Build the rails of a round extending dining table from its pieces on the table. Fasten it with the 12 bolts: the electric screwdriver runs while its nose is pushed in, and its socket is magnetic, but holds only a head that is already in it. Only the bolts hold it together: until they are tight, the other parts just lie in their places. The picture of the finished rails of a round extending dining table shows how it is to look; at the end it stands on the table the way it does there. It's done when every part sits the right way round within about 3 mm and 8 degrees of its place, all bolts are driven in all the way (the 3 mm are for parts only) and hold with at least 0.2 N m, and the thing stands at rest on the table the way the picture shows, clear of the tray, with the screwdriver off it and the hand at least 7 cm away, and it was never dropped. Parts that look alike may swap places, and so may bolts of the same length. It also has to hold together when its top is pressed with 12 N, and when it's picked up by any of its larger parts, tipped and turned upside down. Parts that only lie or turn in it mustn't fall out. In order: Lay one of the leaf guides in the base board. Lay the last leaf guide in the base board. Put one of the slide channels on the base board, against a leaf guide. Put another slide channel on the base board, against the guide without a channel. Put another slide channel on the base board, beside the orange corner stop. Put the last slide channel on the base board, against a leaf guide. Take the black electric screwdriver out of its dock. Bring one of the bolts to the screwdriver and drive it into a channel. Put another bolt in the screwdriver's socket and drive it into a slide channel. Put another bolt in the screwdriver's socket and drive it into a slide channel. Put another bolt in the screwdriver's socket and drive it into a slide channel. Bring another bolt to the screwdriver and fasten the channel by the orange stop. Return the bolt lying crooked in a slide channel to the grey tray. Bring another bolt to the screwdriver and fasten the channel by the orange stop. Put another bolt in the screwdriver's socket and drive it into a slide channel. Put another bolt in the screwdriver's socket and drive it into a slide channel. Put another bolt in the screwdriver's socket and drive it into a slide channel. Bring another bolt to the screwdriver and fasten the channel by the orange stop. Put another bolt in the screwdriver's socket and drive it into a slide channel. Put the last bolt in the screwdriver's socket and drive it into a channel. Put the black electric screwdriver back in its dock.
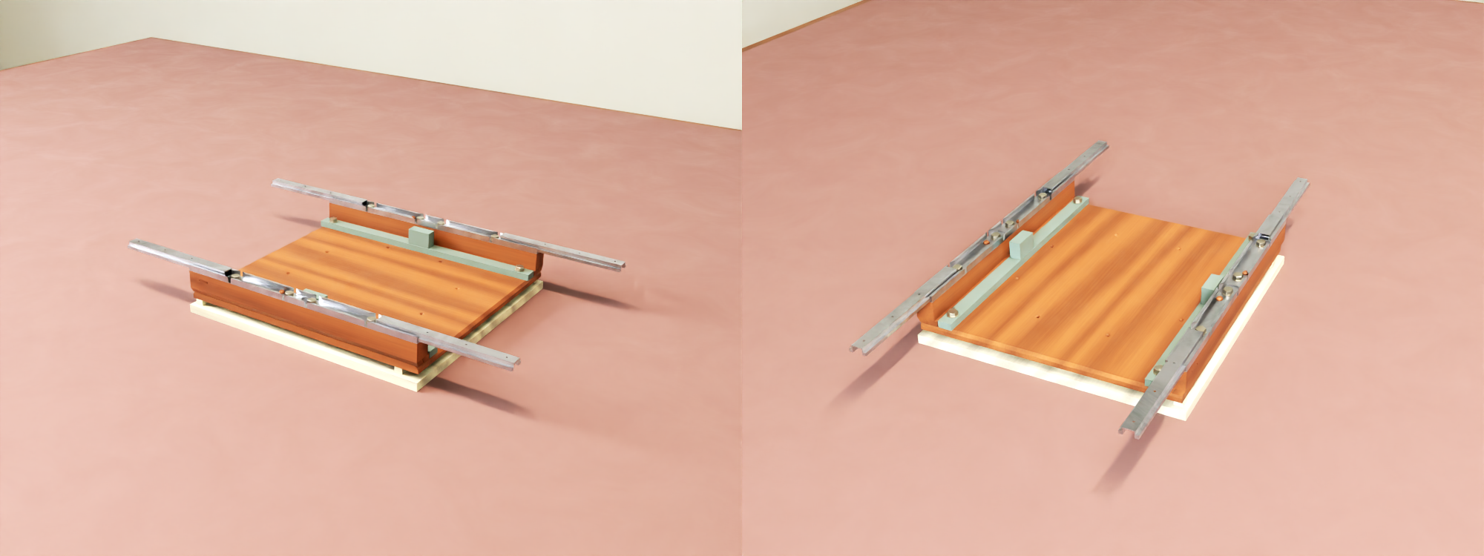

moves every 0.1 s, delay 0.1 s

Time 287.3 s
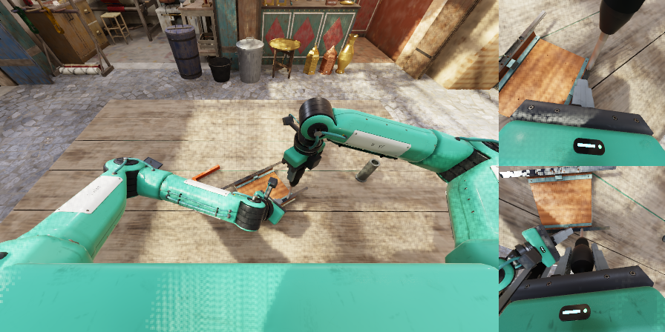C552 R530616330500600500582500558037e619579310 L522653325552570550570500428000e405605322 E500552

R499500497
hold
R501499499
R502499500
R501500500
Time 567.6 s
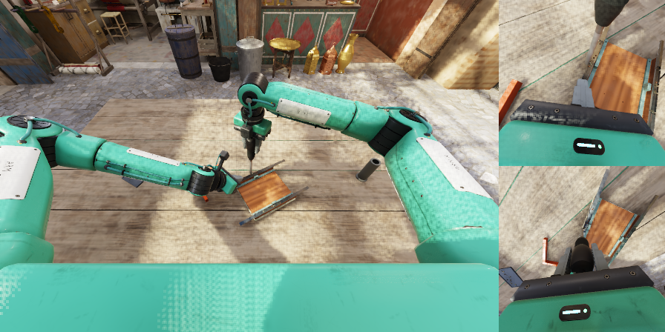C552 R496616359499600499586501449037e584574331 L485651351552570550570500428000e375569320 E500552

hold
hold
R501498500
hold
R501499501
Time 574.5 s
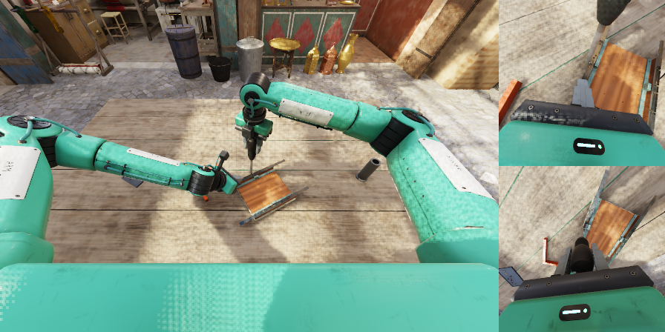C552 R496616359498600499586502449037e585574330 L485651351552570550570500428000e375569320 E500552

R500499500
R499499500
R499499501
R499499501
R499498502
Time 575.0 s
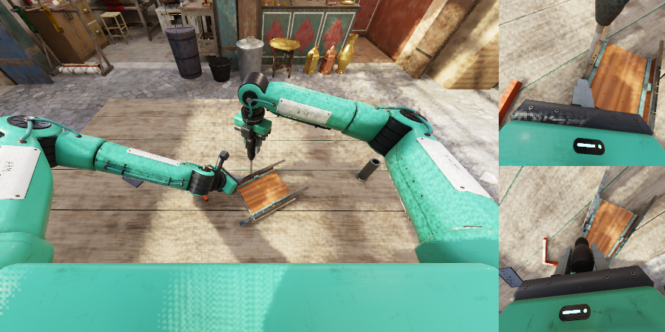C552 R496616359499600499586500449037e584574331 L485651351552570550570500428000e375569320 E500552

R498497501
R499495501
hold
R500497500
R500498500
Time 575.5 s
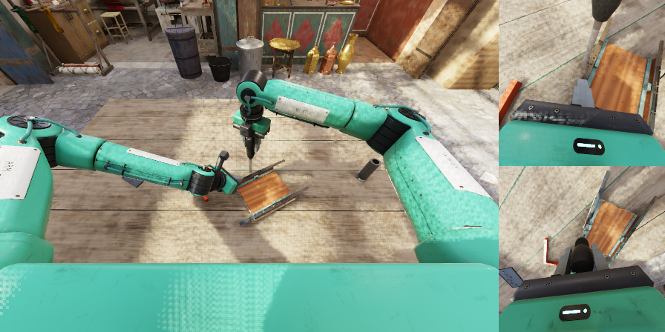C552 R495615360499600498586500449037e583573331 L485651351552570550570500428000e375569320 E500552

hold
hold
hold
hold
hold
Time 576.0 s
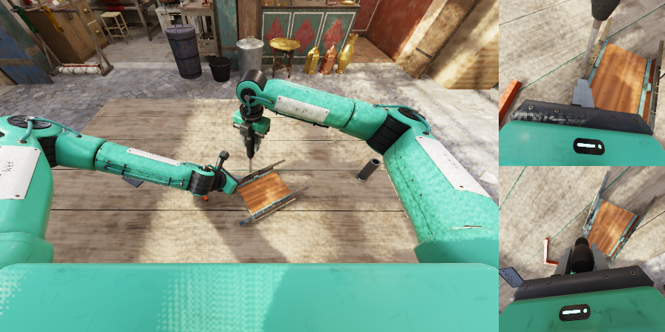C552 R495615360499600498586500449037e583573331 L485651351552570550570500428000e375569320 E500552

hold
hold
hold
hold
hold
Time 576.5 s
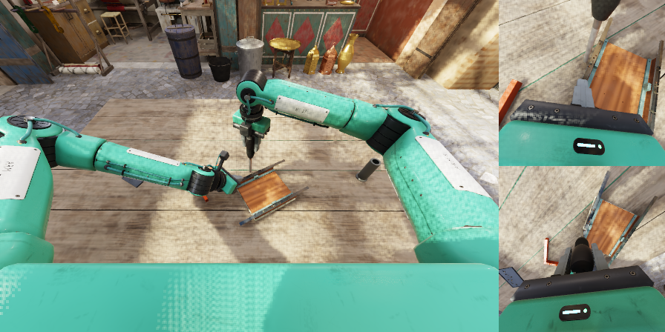C552 R495615360499600498586500449037e583573331 L485651351552570550570500428000e375569320 E500552

hold
hold
hold
hold
hold
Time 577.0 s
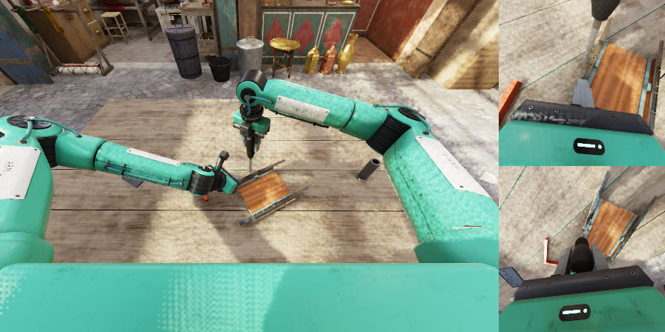C552 R495615360499600498586500449037e583573331 L485651351552570550570500428000e375569320 E500552

hold
hold
hold
hold
hold
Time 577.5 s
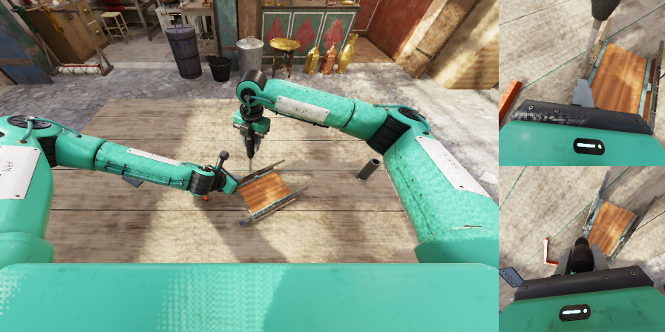C552 R495615360499600498586500449037e583573331 L485651351552570550570500428000e375569320 E500552

hold
hold
hold
hold
hold
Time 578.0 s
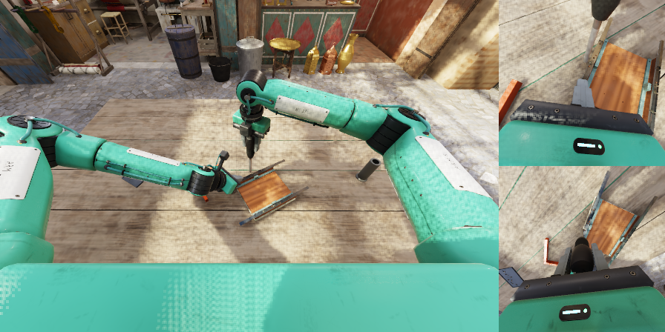C552 R495615360499600498586500449037e583573331 L485651351552570550570500428000e375569320 E500552

hold
hold
hold
hold
hold
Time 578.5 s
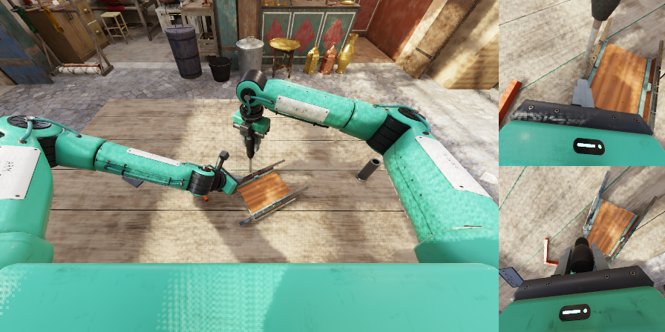C552 R495615360499600498586500449037e583573331 L485651351552570550570500428000e375569320 E500552

hold
hold
hold
hold
hold
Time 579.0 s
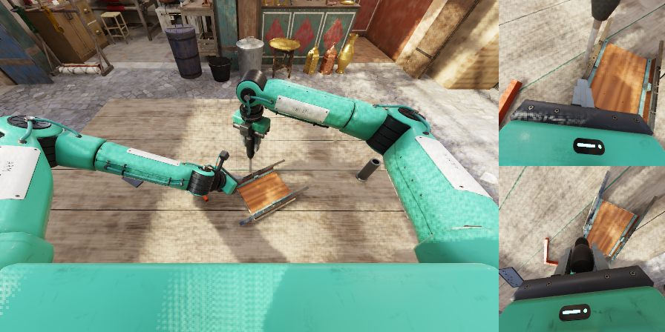C552 R495615360499600498586500449037e583573331 L485651351552570550570500428000e375569320 E500552

hold
hold
hold
hold
hold
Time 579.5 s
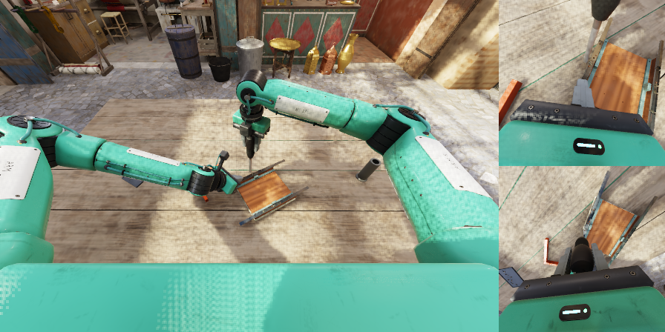C552 R495615360499600498586500449037e583573331 L485651351552570550570500428000e375569320 E500552

hold
hold
hold
hold
hold
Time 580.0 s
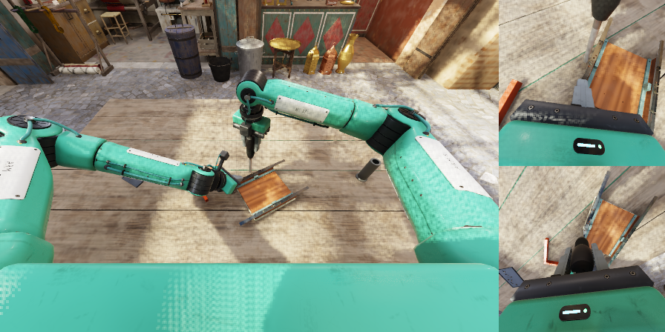C552 R495615360499600498586500449037e583573331 L485651351552570550570500428000e375569320 E500552

hold
hold
hold
hold
hold
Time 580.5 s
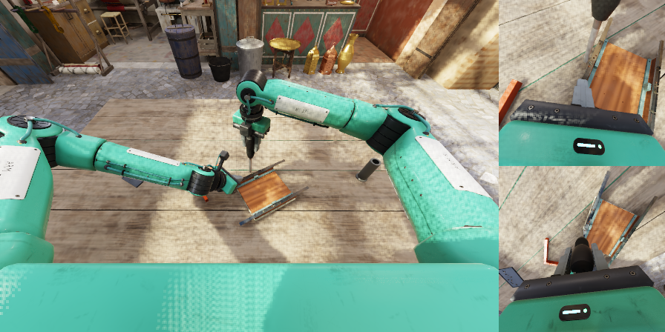C552 R495615360499600498586500449037e583573331 L485651351552570550570500428000e375569320 E500552

hold
hold
hold
hold
hold
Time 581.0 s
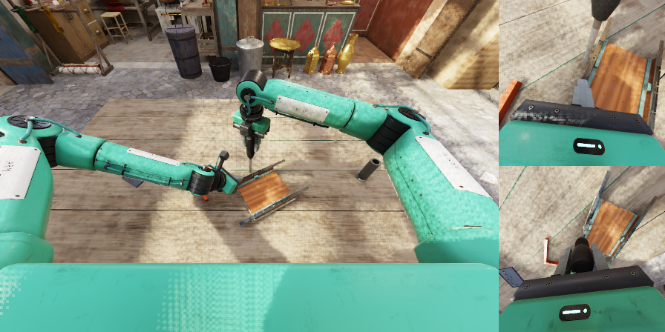C552 R495615360499600498586500449037e583573331 L485651351552570550570500428000e375569320 E500552

hold
hold
R500498499
R500494499
R501489499
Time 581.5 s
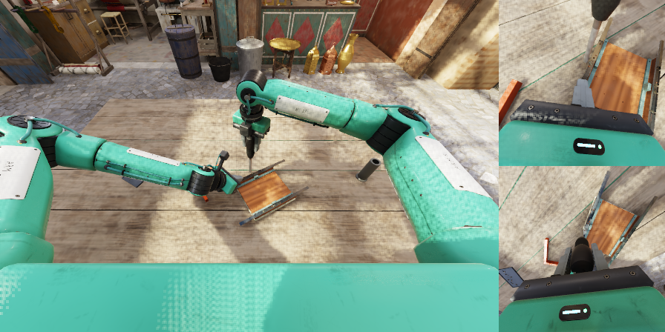C552 R495615360499600498586500449037e583573331 L485651351552570550570500428000e375569320 E500552

R502485499
R503482497
R504474495e503485501
R505468494e505473501 L499504499
R505469495e506469501 L499497499500500501500
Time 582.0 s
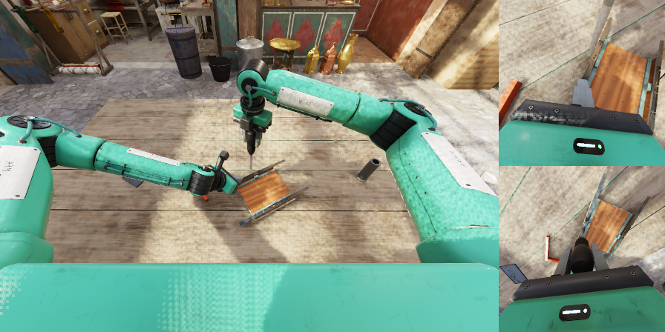C552 R496607359499600498586500449037e583568331 L485651351552570550570500428000e375569320 E500552

R504477496 L499489498500500500500
R503488497 L494478493
R501493498 L486470487
L473475481499499500500
L462480483496497501500
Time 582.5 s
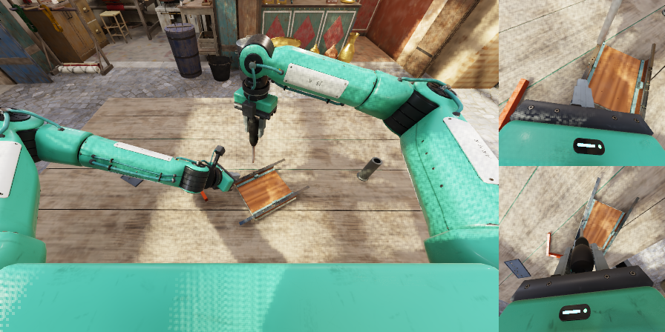C552 R497596357499600498586500449037e585558331 L481642347552570550570500428000e370562317 E500552

L454491494491494502500
L451500506488492502514e475475474
L450505513486490502507e476486473
R501499499 L448506515486489503500e477495472
L448507515486489504500e479503473
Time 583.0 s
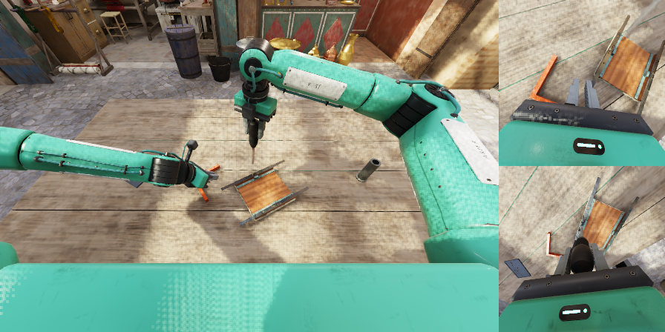C552 R497598358499600498586500449037e585559331 L458640347544578543577491437004e355553302 E500552

L448506516486489504504e482505476
L447506516486489504500
L448506515487489505503
L449505516488488505500
L449504517488487506500e495507493
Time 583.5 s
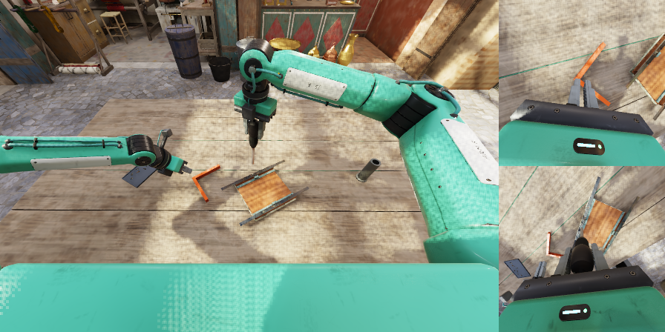C552 R497598357499600498586500449037e586559331 L431643356531590530589483457008e346552291 E500552

L450505517489488506500
L449506516489488506504
L449505516489487507500
L448504515490487507500
L449504515490487508500e507498511
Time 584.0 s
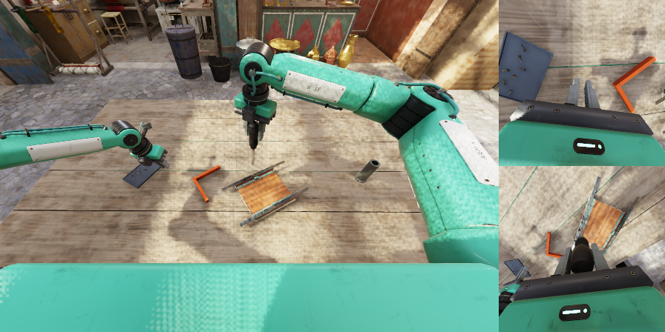C552 R498600357499600498586500449037e586560331 L403648365516597515597487482012e345555288 E500552

L450506514491487508500
L454509514492488508500
L460514511493490507506
L474516507496494505500e508514512
L489515502499497503496
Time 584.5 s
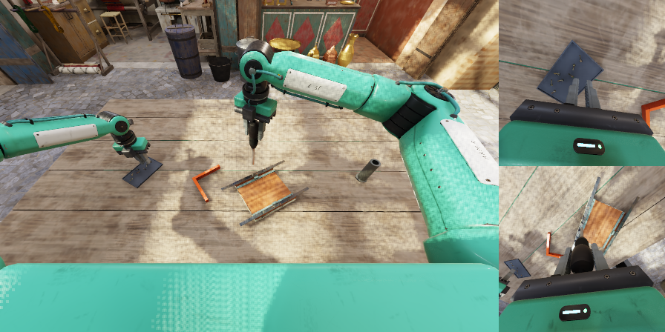C552 R498599357499600498586500449037e586560331 L377653374501600501600499506018e348557294 E500552

L497509499500499501500
hold
hold
hold
hold
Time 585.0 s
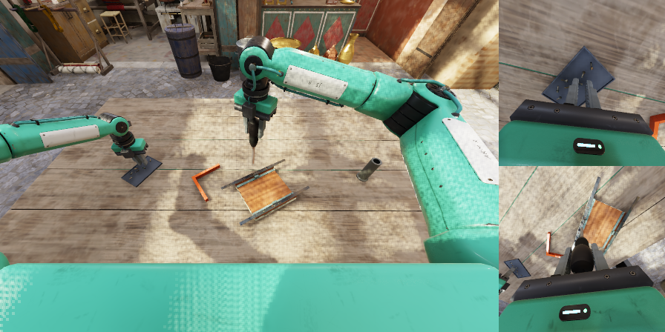C552 R498597357499600498586500449037e586558331 L375655374500600500600500508014e349557294 E500552

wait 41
L501499499500500500503
L501502501
L501507505500500500496
L500510505
L500510503
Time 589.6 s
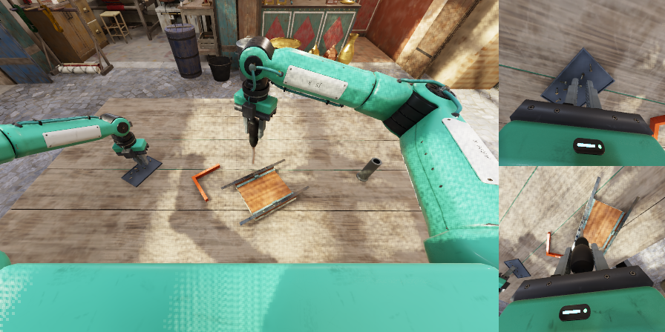C552 R498597357499600498586500449037e586558331 L375656375500600500600500508012e350558296 E500552

L500506500
L501503499
hold
hold
L501499499500500501488
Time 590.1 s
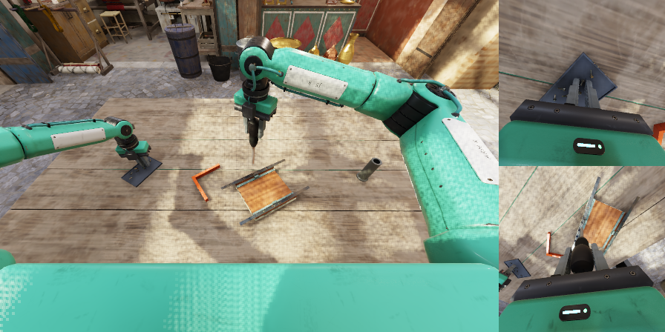C552 R498597357499600498586500449037e586558331 L375660376500600500600500508013e351560297 E500552

hold
hold
hold
L501499500
L501498503
L501498505
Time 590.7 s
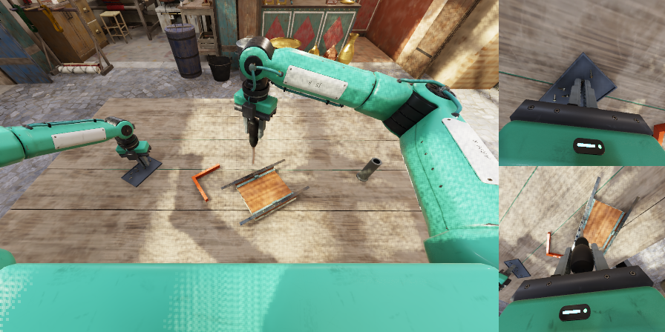C552 R498597357499600498586500449037e586558331 L375660376500600500600500508006e351560298 E500552

L501498503
L500498500500500500515
L500497499500500500504
L500498498
L501499496
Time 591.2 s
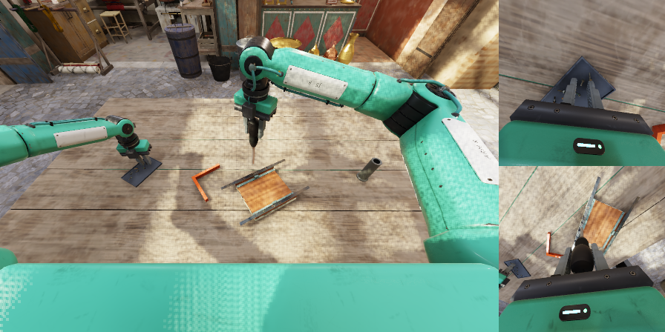C552 R498597357499600498586500449037e586558331 L375660378500600500600500507016e352560299 E500552

L501500493
L501499494
hold
hold
L501499500500500500490
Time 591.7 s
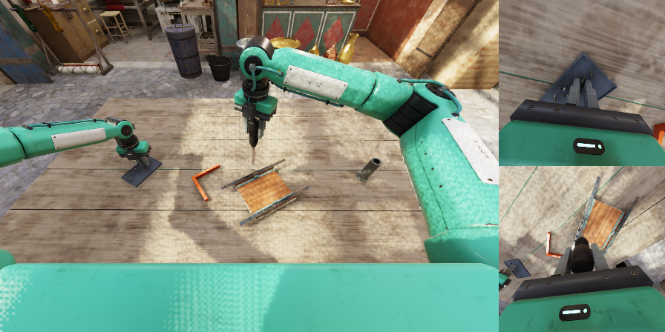C552 R498597357499600498586500449037e586558331 L375660376500600500600500508010e351560297 E500552

hold
hold
hold
hold
hold
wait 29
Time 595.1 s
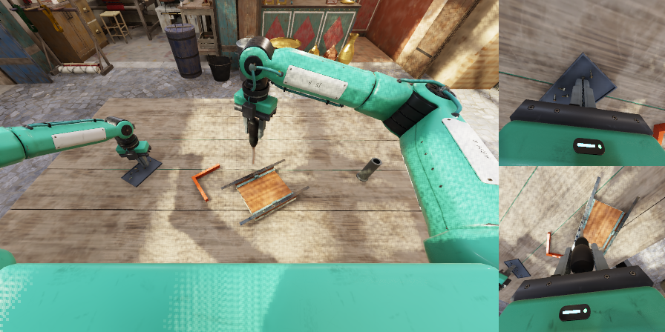C552 R498597357499600498586500449037e586558331 L375660376500600500600500508002e351560297 E500552

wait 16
R500498498 L501496498
R496498495 L501488498
R490498492 L504478498501501499500
R484497488 L514470495504504496500e493488490
R481497486 L527469492507507493500
R483498487 L541478488512509490500
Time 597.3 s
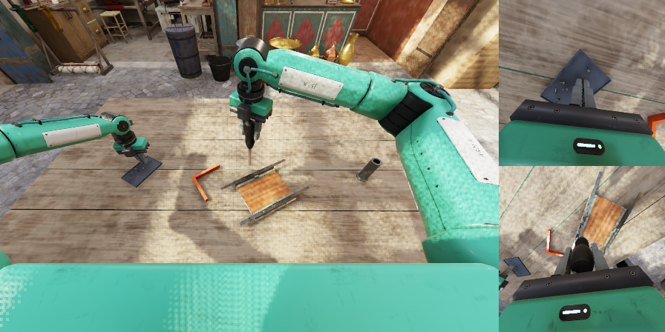C552 R493598355499600498586500449037e583559332 L377654375502600502600498505002e348558294 E500552

R489501491 L550491485514511488500
R495499496 L553495484516512487500
L555496483517513488500e491505483
Re498503500 L555496483518512488500
L556498483519512489500
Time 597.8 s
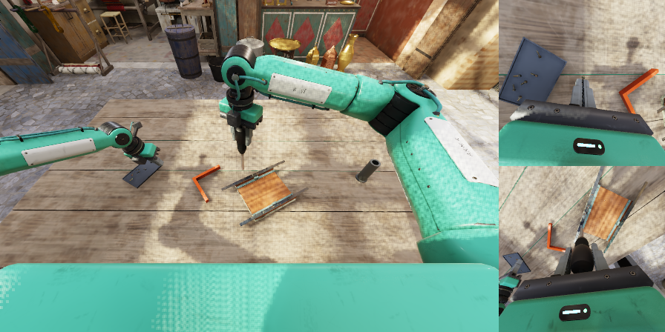C552 R488600351499600498586500449037e578560333 L405649367527593527595479479002e341560282 E500552

L555498481519511490500
L555497480519510490500
L554495480520510490500
L554495480521510491500
L551494481521509492500
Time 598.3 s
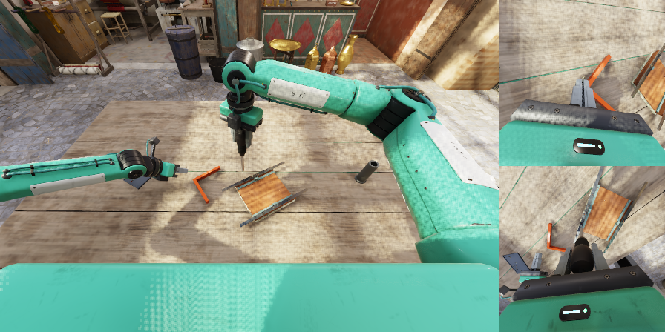C552 R488601351499600498586500449037e578562333 L430649359547575547586474456002e340567279 E500552

L548494482520508492500
R501498499 L547494483520507493500e506548495
Re499500501 L547494483520506494500
L548493483521505494500
L550493482522505493500
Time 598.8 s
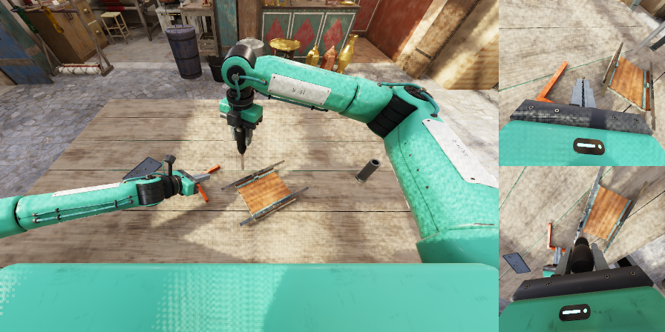C552 R488598351499600498586500449037e578559333 L455643349563548561575483436002e343587276 E500552

L549493485521504494500
L545495490519502495500
L539496501513501497500
L531498512507501498500
L524498518
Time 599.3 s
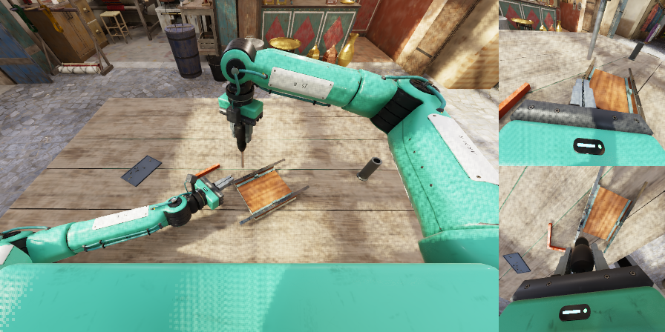C552 R488596352499600498586500449037e578557334 L479639344570520569570499429002e355614272 E500552

L517498516
L511498510
L507498505
L503500502
L501499500
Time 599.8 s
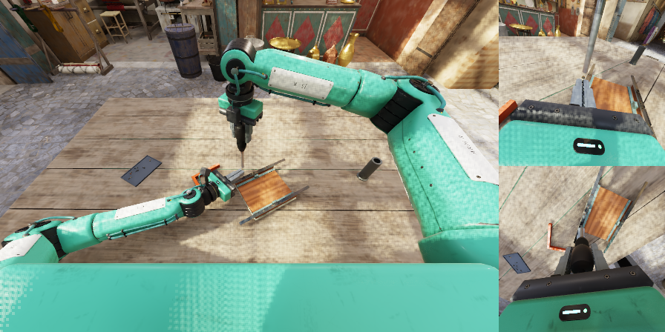C552 R488596351499600498586500449037e578557333 L487639351571518569570500428002e363618280 E500552

hold
hold
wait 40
L502496500
L503493500
L502494500
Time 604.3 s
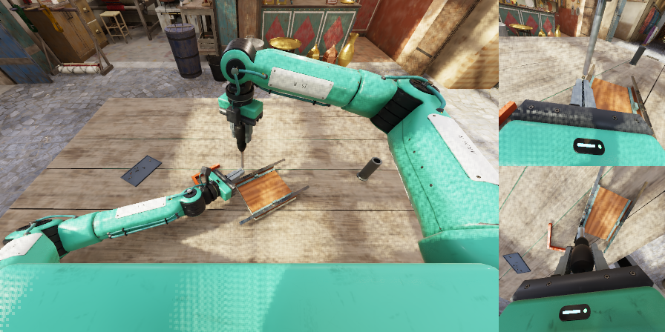C552 R488596352499600498586500449037e578557333 L488638352571518569570500428002e363617281 E500552

L501496500
L500497499
L500498498
L501498497
L502498498
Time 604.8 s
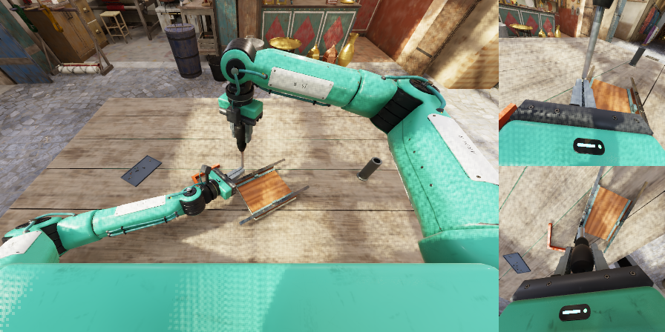C552 R488596351499600498586500449037e578557333 L487637351570518569570500428002e362617281 E500552

L503498499
L502498500
hold
L500498500501500500500
hold
